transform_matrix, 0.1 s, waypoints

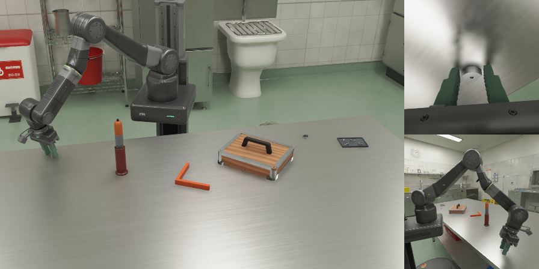R 489 -369 20, -24 10 -97, -36 -93 0, 31. Base. Camera 2076 449 1005, -88 -11 -47, -14 99 1
matrix: 0.902 -0.358 -0.240 0.489 -0.346 -0.934 0.095 -0.369 -0.258 -0.003 -0.966 0.020; gripper: 0.031
base: 0.000 0.000 0.000

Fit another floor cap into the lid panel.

matrix: 0.907 -0.347 -0.240 0.488 -0.333 -0.938 0.097 -0.369 -0.259 -0.008 -0.966 0.020; gripper: 0.028
